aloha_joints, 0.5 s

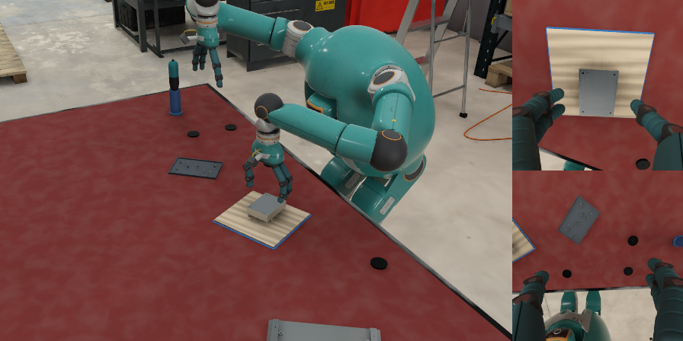R joints 122 64 -53 104 -70 113 -16, 460 -150 272, 0 0 -100, 0 -100 0, 126, tips 0 -75 146, 12 74 147, -12 74 147. L joints 92 74 -51 115 -88 97 -3, 474 231 89, 0 0 -100, 43 -90 0, 88, tips 0 53 146, 12 -52 147, -12 -52 147. Torso joints 357. Base. Camera 1129 1323 913, -42 -74 -52, -88 48 2
[1.606, 1.300, -0.894, 2.002, -1.541, 1.700, -0.044, 0.70, 0.000, 0.053, 0.146, 0.012, -0.052, 0.147, -0.012, -0.052, 0.147, 2.130, 1.119, -0.932, 1.811, -1.223, 1.973, -0.284, 1.00, 0.000, -0.075, 0.146, 0.012, 0.074, 0.147, -0.012, 0.074, 0.147, 0.357, 0.000, 0.000, 0.000]

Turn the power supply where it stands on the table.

[1.598, 1.299, -0.896, 2.005, -1.548, 1.693, -0.045, 0.73, 0.000, 0.055, 0.146, 0.012, -0.054, 0.146, -0.012, -0.054, 0.146, 2.129, 1.119, -0.933, 1.811, -1.223, 1.973, -0.284, 1.00, 0.000, -0.075, 0.146, 0.012, 0.074, 0.147, -0.012, 0.074, 0.147, 0.357, 0.000, 0.000, 0.000]
